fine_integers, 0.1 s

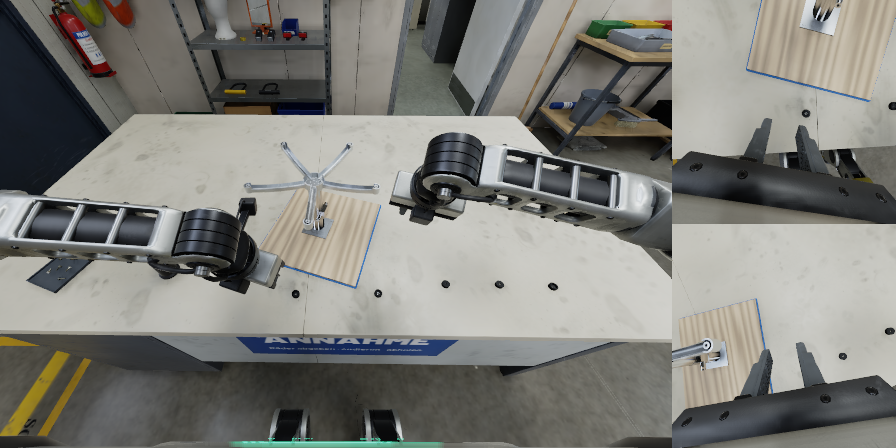R 456 -160 182, 45 -10 -89, -31 -95 -5, 34. L 346 144 117, 29 -2 -96, -29 -95 -7, 34. Base. Head 0 50. Camera 117 0 546, 64 0 -77, 0 -100 0
45569,-15986,18179,29847,-4852,7423,3360,34628,14437,11699,-30462,4705,-4541,3412,0,0,0,14,8728

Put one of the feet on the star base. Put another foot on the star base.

44330,-20812,16907,29638,-5892,6943,3360,34309,11102,9199,-30964,1844,-5284,3412,-8,-1,-3,14,8716
